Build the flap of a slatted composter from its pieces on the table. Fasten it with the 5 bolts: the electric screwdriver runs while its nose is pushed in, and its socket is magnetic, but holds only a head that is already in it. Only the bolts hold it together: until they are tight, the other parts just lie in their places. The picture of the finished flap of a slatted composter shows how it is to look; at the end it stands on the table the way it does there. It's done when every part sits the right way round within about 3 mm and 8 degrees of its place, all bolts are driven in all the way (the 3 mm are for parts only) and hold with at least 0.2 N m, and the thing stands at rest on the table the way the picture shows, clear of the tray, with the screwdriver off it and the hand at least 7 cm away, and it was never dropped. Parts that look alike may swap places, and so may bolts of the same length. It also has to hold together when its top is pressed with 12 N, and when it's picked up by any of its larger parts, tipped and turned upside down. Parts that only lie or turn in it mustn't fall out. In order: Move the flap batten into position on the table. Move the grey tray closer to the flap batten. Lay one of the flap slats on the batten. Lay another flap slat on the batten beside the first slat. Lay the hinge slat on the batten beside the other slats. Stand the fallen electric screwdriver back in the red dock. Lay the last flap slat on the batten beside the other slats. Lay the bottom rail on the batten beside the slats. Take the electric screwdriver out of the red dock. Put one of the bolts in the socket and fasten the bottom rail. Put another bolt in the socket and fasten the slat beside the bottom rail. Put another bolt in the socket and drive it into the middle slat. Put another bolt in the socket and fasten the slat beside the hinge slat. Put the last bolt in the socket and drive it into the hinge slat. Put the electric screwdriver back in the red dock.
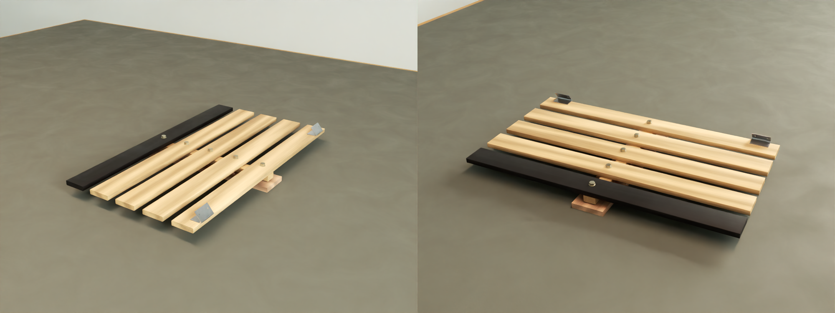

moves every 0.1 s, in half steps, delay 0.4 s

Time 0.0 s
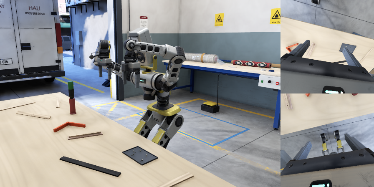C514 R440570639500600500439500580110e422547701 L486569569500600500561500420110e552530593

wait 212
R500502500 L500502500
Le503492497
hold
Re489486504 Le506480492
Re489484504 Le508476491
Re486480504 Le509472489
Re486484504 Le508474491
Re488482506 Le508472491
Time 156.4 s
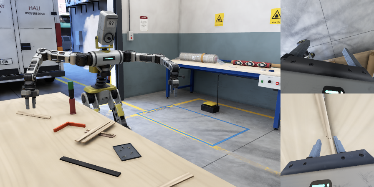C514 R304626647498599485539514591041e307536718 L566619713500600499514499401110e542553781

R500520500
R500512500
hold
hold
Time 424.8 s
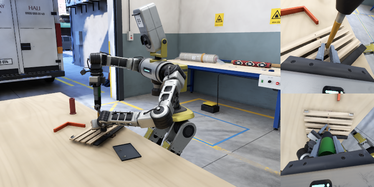C514 R440585564500600499514501599037e433539636 L440629566469556577593500537018e521587494

R502502501 L502502501
R503508503 L503508500
R503510503 L503510500
R502508501 L500508500
R500506503 L500506500
R500506503 L500506500
L500506500
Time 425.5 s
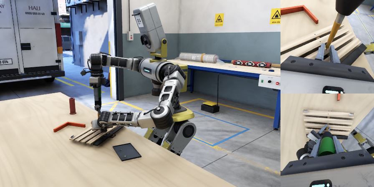C514 R440587564500600499514501599037e433539636 L440630566469556577593500537018e522587494

R500502500
R500502500 L500508500
R500504500
R498508499
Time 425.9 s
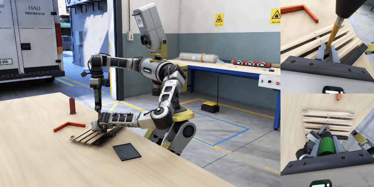C514 R441589565500600499514501599037e432540637 L440631566469556577593500537018e522588494

R498512499
R498512499
hold
hold
hold
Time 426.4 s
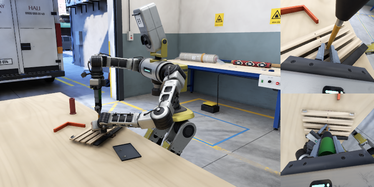C514 R440589565500600499514501599037e432541637 L440631566469555577593500537018e522588494

hold
hold
hold
hold
hold
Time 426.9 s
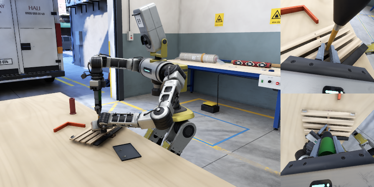C514 R440591565500600499514501599037e432542637 L439631566469555577593500537018e522588494

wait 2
R499502502
R499506502
R500510500
R500510500
R500510500
R499510502
R499510502
R500512500
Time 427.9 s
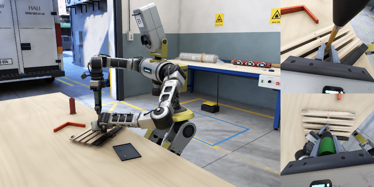C514 R440591565500600499514501599037e432542637 L439631566469555577593500537018e522588494

hold
hold
R499512502
hold
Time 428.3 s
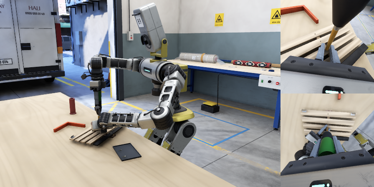C514 R440592565500600499514501599037e432542637 L440631566469555577593500537018e522588494

R499514502
hold
R500514500
hold
